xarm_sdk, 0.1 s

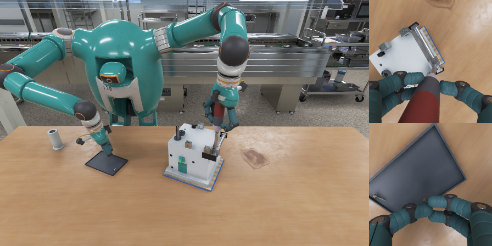R 390 2 32, -19 11 -98, -84 -53 10, 0, tips 0 -6 129, 12 4 130, -12 4 130. L 517 429 257, -12 -5 -99, 83 54 -13, 21, tips 0 19 128, 12 -17 130, -12 -21 129. Base. Camera 1057 322 607, -84 0 -54, 0 100 0
right.set_servo_cartesian([390.1, 1.8, 32.3, 174.0, 11.1, -58.9])
right.set_gripper_position(0)
right.move_thumb(0.0, -5.8, 128.7)
right.move_index(11.5, 4.5, 130.0)
right.move_middle(-11.5, 3.6, 130.1)
left.set_servo_cartesian([517.0, 428.6, 257.0, -172.6, -1.3, 122.5])
left.set_gripper_position(142)
left.move_thumb(0.0, 19.4, 128.3)
left.move_index(11.5, -16.6, 130.0)
left.move_middle(-11.5, -20.8, 129.2)
base.move(0.0, 0.0, 0.0)

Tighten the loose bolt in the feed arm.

right.set_servo_cartesian([390.4, 2.0, 32.4, 174.0, 11.1, -58.9])
right.move_thumb(0.0, -4.8, 128.2)
right.move_index(11.5, 3.8, 129.7)
right.move_middle(-11.5, 2.0, 129.3)
left.set_servo_cartesian([516.1, 429.2, 253.0, -172.5, -1.3, 122.5])
left.set_gripper_position(41)
left.move_thumb(0.0, 8.0, 122.1)
left.move_index(11.5, -6.5, 124.9)
left.move_middle(-11.5, -10.1, 123.7)
base.move(0.0, 0.2, 0.0)
